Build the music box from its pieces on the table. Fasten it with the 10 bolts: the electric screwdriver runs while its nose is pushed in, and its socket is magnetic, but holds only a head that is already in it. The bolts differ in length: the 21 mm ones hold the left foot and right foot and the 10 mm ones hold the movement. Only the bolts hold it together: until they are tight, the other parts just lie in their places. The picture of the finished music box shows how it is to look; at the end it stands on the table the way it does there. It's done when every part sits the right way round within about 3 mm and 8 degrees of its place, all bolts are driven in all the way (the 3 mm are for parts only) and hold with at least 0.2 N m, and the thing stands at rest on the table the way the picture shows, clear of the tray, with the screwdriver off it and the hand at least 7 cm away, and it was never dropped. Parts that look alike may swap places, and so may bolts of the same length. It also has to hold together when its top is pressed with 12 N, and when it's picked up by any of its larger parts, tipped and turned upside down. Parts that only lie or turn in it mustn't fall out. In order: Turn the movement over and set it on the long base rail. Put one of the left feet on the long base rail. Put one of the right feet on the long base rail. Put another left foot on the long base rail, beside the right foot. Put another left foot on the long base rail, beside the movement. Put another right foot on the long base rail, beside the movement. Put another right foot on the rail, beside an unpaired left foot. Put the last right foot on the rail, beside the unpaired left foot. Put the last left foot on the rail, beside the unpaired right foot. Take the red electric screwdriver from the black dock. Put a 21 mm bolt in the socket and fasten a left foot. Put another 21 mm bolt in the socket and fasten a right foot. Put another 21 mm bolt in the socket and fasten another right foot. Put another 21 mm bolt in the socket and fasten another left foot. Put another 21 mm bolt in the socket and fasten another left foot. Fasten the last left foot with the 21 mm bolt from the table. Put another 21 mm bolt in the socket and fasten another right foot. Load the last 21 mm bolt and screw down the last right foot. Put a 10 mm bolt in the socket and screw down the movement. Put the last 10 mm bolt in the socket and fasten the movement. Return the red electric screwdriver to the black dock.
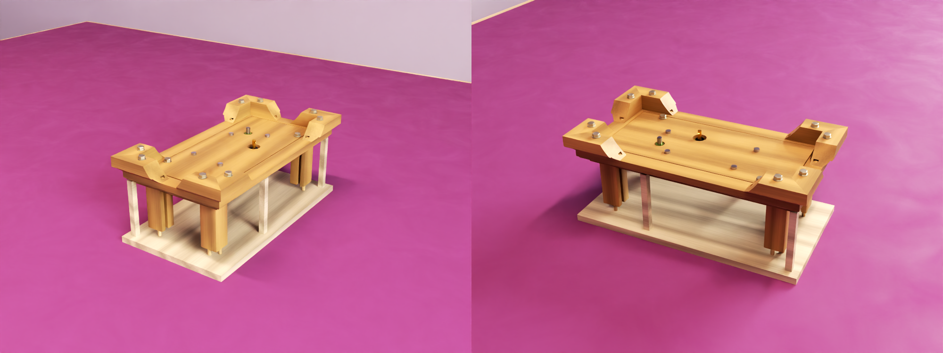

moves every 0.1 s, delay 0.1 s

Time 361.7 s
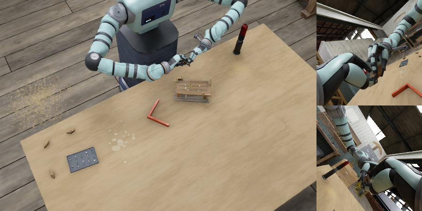C559 R539811503573563528550424542003t513528604i513549604m506538552e427785483 L545811501447570452530568567005t513473604i514448605m506462553e619791596

Rt500501500i500499500
Rt500499500i500501500
Rt500499500i500501500
Rt500498500i500502500
